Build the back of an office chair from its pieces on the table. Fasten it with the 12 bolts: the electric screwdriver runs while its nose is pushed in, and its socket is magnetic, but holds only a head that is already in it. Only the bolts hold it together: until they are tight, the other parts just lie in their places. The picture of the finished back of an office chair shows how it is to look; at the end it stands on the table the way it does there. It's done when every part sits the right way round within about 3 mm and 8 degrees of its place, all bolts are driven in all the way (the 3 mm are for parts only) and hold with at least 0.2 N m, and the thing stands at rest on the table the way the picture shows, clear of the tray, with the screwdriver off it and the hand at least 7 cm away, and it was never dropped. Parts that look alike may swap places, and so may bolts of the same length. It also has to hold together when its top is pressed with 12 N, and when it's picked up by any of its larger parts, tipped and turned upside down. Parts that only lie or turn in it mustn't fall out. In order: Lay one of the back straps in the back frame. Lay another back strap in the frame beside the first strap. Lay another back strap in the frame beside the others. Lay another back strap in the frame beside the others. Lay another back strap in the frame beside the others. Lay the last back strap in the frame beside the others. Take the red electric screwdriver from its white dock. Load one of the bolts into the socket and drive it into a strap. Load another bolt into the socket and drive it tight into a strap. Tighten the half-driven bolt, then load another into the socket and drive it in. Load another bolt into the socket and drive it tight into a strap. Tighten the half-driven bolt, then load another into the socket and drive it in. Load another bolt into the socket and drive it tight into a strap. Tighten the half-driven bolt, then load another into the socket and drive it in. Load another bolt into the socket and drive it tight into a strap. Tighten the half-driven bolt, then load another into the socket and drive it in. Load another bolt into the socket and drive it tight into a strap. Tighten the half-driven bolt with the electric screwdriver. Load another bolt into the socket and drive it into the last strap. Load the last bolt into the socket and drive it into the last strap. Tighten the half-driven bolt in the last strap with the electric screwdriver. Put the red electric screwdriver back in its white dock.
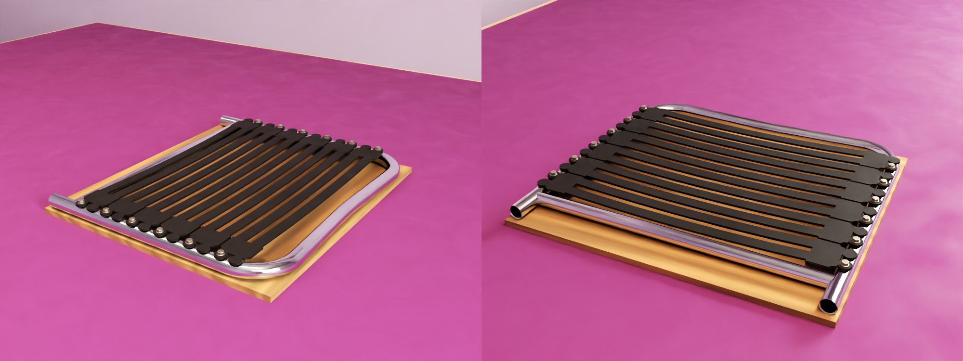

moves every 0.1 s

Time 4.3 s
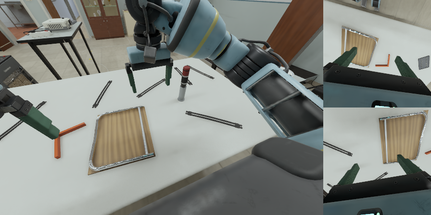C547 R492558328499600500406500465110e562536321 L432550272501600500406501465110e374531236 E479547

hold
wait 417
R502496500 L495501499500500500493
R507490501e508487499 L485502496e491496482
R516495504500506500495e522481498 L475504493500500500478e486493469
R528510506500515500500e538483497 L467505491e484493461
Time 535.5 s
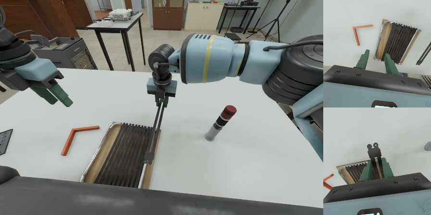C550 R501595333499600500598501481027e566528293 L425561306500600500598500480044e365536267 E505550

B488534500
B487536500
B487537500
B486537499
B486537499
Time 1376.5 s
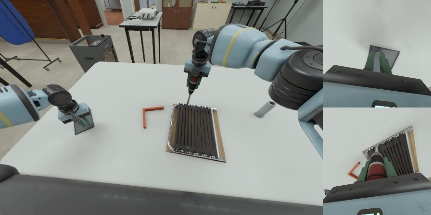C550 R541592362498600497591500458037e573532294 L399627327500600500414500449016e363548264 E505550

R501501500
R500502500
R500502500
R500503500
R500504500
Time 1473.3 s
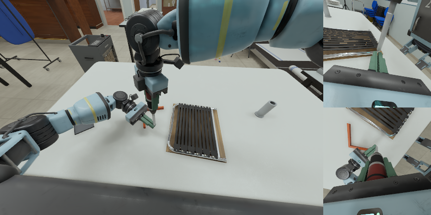C550 R492572315496600498554500416037e564506287 L492612315579526445443500418002e400578289 E505550

R512496489500499500500 L480502504
R518505483500494500500 L468502507501501502500
R521511479500488500500 L459502510503501504500
R521514479500485500500 L453503512505503507500
R520513480500484500500 L450505512507504510514
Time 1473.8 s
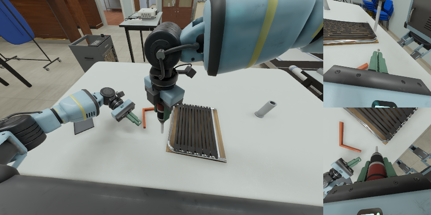C550 R502577305497600497568500427037e575505285 L472614320576535444441500419002e393575287 E505550

R519512482500483500500 L449506513509505513505e488479500
R518511483500483500500 L449507513511506514504
R519511483500484500500 L449507513512507515500
R520513482499484500500 L449508512513507516503
R518513483499486500500 L449506513515507516500
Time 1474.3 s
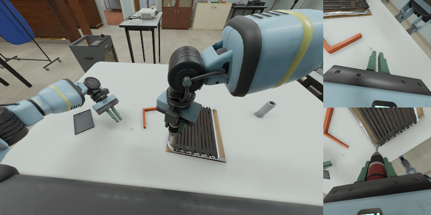C550 R512585296497600496587501451037e586509284 L444618327556564448432500426008e387565286 E505550

R516514484500489499500 L447507514516508516500e486480496
R510513489500494499500e507502498 L447506515516508516500
R504510496500498500500 L447505515517508516504
R501505500 L446504516517507515500
L446505515517507515500
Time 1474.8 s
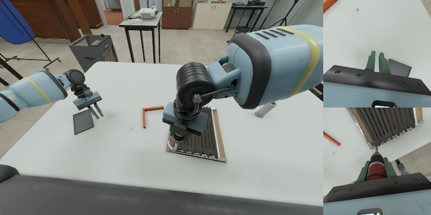C550 R516590292498600496591500457037e589511283 L415620336528590466423500437012e379556282 E505550

L447505515517507514500
L447505515516507512503e486490485
L448504515515506511500
L449504515514505510500
L452506513512505508500
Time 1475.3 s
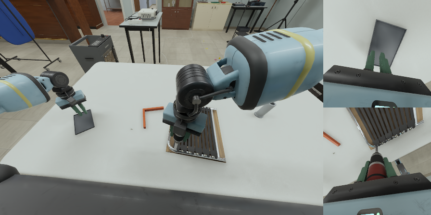C550 R516591292498600496590500457037e589511284 L387624344506599492416500446015e372553275 E505550

L456505513510504506500
L469507509507502504500
L483509505504501503504
L494507502
L498503501500500500497
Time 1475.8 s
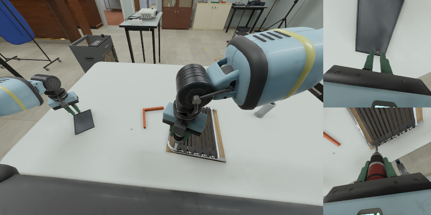C550 R516591292498600496590500457037e589511284 L375627348500600500414500449019e370554273 E505550

hold
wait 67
R500498500
R500498501
hold
hold
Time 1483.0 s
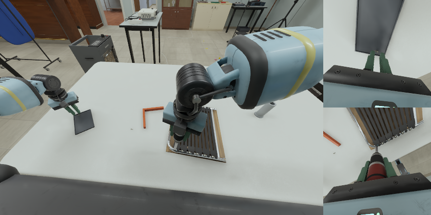C550 R516590292498600496590500457037e589511284 L375628348500600500414500449016e370554273 E505550

R500500500
R500501500
R500501500
R500501500
hold
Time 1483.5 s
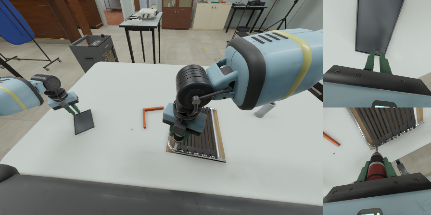C550 R516591292498600496590500457037e589512284 L375628348500600500414500449016e370554273 E505550

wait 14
R500500500
hold
R500501500
R500501500
R500502500
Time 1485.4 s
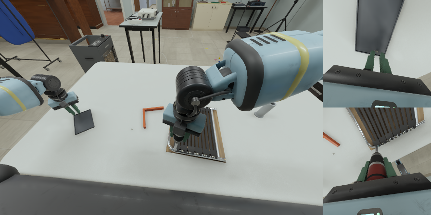C550 R516592292498600496590500457037e589512284 L375628348500600500414500449016e370554273 E505550

R500502500
R500502500
hold
R500500500
R500501500
hold
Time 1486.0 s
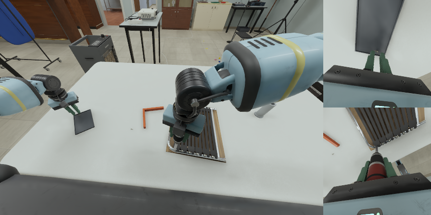C550 R516593293498600496590500457037e589513285 L375628348500600500414500449016e370554273 E505550

hold
hold
hold
hold
hold
hold
hold
hold
hold
hold
R500499500
R500498500
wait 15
R500498500
R500496500
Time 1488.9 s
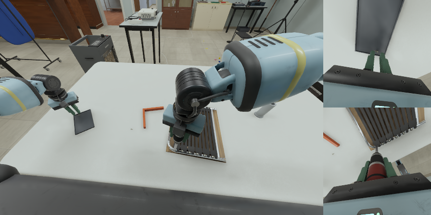C550 R516593292498600496590500457037e589512285 L375628348500600500414500449016e370554273 E505550

R500495500
R500495500
hold
hold
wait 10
R500498500
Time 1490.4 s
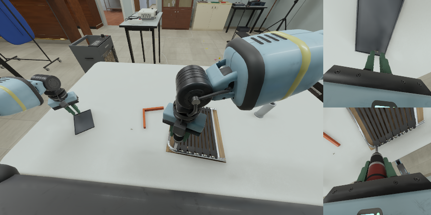C550 R516591293498600496590500457037e589512284 L375628348500600500414500449016e370554273 E505550

R500492500
R500485500
R500482499
R500485499
R500490500
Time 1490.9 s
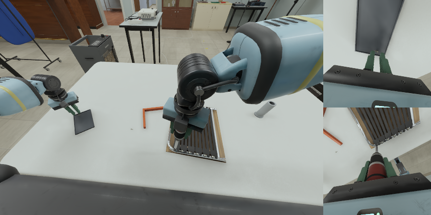C550 R516585292498600496590500457037e590509283 L375628348500600500414500449016e370554273 E505550

hold
hold
hold
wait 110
R499496501 L500498499
R495488504500498500500 L501494498
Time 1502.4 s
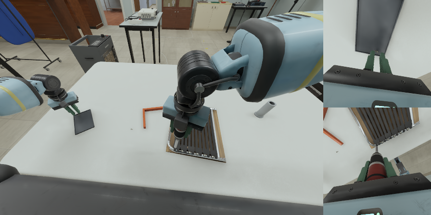C550 R515584293498600496591500458037e590509282 L375627347500600500414500449016e370554273 E505550

R490483509500496500500 L501493498
R483487516500490500500 L501500499
R478495521500485500500 L500507499
R477499521500483500500 L500507500
R478499520501482500500
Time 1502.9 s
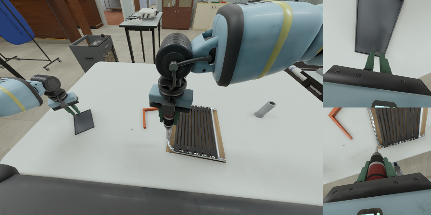C550 R505580302499600496598500480037e581510286 L376628347500600500414500449016e370554272 E505550

R480499518501482500500
R480499518500483501500
R480499520500484500500
R480500520501486500500
R483503515501490500500
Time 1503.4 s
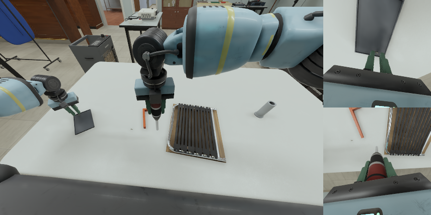C550 R495580312500600496600500509037e568515290 L376628347500600500414500449016e370554272 E505550

R489504510500494500500
R495502505
hold
R500499500501500501500
hold
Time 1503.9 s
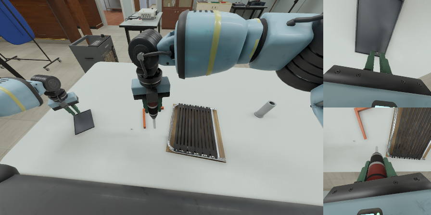C550 R493581315500600496599500513037e565517291 L376628347500600500414500449016e370554272 E505550

R500498499500500500500
R500498500
hold
hold
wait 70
L502496499
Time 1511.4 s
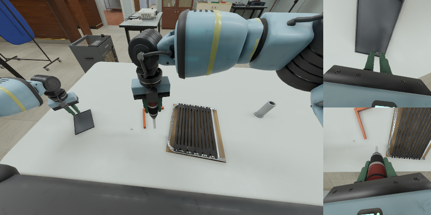C550 R493581315500600496599500513037e565517291 L376628347500600500414500449016e370554272 E505550

L505488496501501501500
L508481494503504502497e491488489
L511481492506509502507
L514483492507513503497
L513486492507514503500
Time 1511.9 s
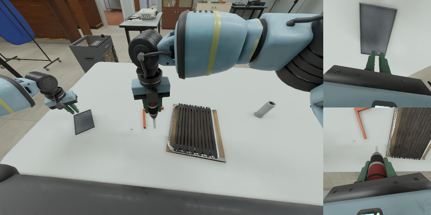C550 R493581315500600496599500513037e565517291 L380620344497600508408500460013e365550266 E505550

L512487493507512503496
L510489493506509502500
L508492495504506501500
L504496498
hold
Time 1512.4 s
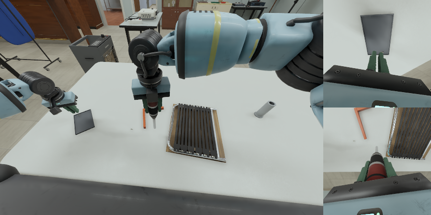C550 R493581315500600496599500513037e565517291 L385615341495598517403500474007e361548260 E505550

hold
hold
hold
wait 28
L497501502
L492502506
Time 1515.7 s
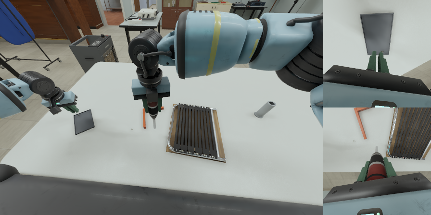C550 R493581315500600496599500513037e565517291 L384615342496598517404500474007e361548260 E505550

L488507510499499499506
L484515512497496499500
L485518510495492499500
L489515506493488498500
L493511504493487497500
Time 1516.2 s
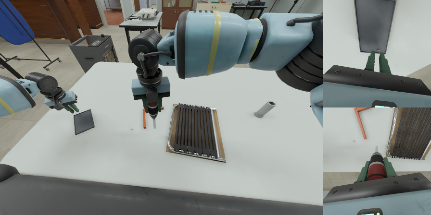C550 R493581315500600496599500513037e565517291 L377622346497600508408500461013e365551267 E505550

L494510503493488497500
L495511502494490497500
L497512502496493498505
L498510501
hold
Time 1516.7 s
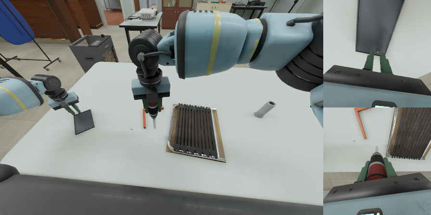C550 R493581315500600496599500513037e565517291 L376628348500600500414500449018e370555273 E505550

L499501500500500500497
hold
hold
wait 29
L500505500
L501511500
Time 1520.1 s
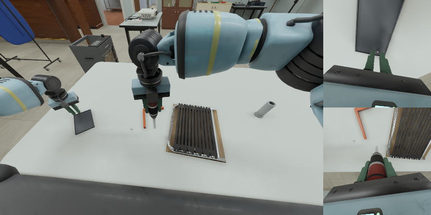C550 R493581315500600496599500513037e565517291 L375629348500600500414500449015e370555273 E505550

L501513499e501501502
L500510500
L500505500
hold
hold
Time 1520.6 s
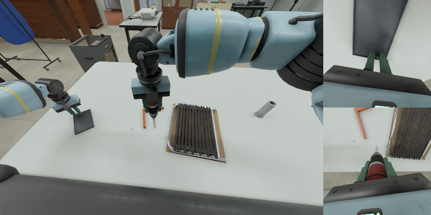C550 R493581314500600496599500513037e565517291 L376632347500600500414500449015e371555274 E505550

L500500500500500500485
hold
hold
hold
hold
L500499500500503500500
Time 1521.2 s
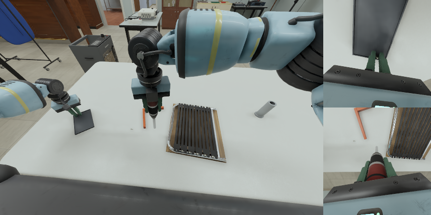C550 R493581314500600496599500513037e565517291 L376632347500600500414500450011e371555274 E505550

L500497500500508500500
L501495500500512500500
L501495499500515500500
L501496497500517500500
L502497496500518500500
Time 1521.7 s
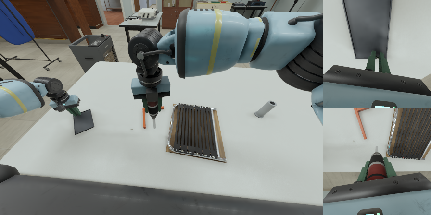C550 R493581314500600496599500513037e565517291 L376630347500600500403500474011e370554273 E505550

L502499496500518500500
L502500496500517500500
L503500496500518500500
L503501497500518500500
L502503497500517500500
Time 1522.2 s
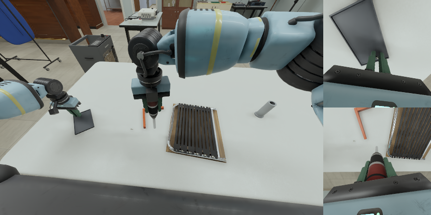C550 R493581314500600496599500513037e565517291 L377630345500600500400500507011e369554271 E505550

L501504498500516500500
L500504499500513500500
L500504500500509500500
L500502500500505500500
L500501500500502500515
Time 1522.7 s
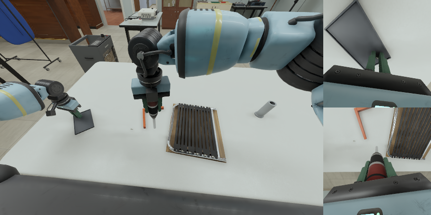C550 R493581314500600496599500513037e565517291 L378632344500600500403500525012e369555271 E505550

L500500500500500500503
hold
L500495500
L500489499e498492499
L500487499
